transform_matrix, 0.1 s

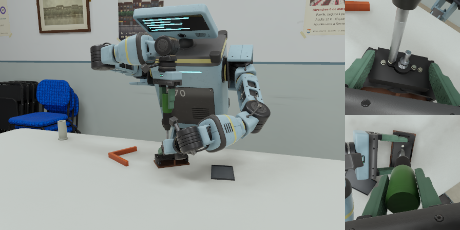R 462 25 228, 0 -1 -100, -53 -85 0, 37. L 455 41 52, -72 -53 -46, -59 81 0, 79. Base. Camera 1408 363 397, -93 -31 -20, -32 95 0
right matrix: 0.846 -0.533 0.004 0.462 -0.533 -0.846 -0.007 0.025 0.007 0.004 -1.000 0.228; gripper: 0.037
left matrix: -0.373 -0.591 -0.715 0.455 -0.270 0.807 -0.526 0.041 0.888 -0.003 -0.461 0.052; gripper: 0.079
base: 0.000 0.000 0.000

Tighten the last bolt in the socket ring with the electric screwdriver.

right matrix: 0.919 -0.394 0.005 0.463 -0.394 -0.919 -0.006 0.025 0.007 0.004 -1.000 0.227; gripper: 0.000
left matrix: -0.377 -0.593 -0.711 0.455 -0.279 0.805 -0.524 0.041 0.883 0.001 -0.469 0.046; gripper: 0.064
